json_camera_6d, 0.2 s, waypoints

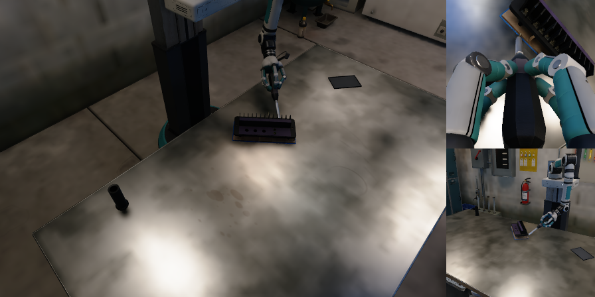R 242 -290 1396, 11 98 -15, -97 14 21, 26, tips 0 -20 145, 19 -6 145, 12 17 146, -13 18 146, -21 -6 145. Base. Camera 973, -1 -65 -76
{"arm": {"position": [0.242, -0.290, 1.396], "rotation": [-0.232, -0.123, -0.965, -0.967, 0.140, 0.214], "gripper": 0.026, "thumb": [0.000, -0.020, 0.145], "index": [0.019, -0.006, 0.145], "middle": [0.012, 0.017, 0.146], "ring": [-0.013, 0.018, 0.146], "little": [-0.021, -0.006, 0.145]}, "base": [0.000, 0.000, 0.000]}

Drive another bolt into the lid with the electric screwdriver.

{"arm": {"position": [0.242, -0.289, 1.394], "rotation": [-0.231, -0.126, -0.965, -0.967, 0.139, 0.214], "gripper": 0.011, "thumb": [0.000, 0.003, 0.131], "index": [-0.017, 0.002, 0.117], "middle": [-0.021, -0.011, 0.112], "ring": [0.014, -0.017, 0.105], "little": [0.015, 0.013, 0.114]}, "base": [0.000, 0.000, 0.000]}
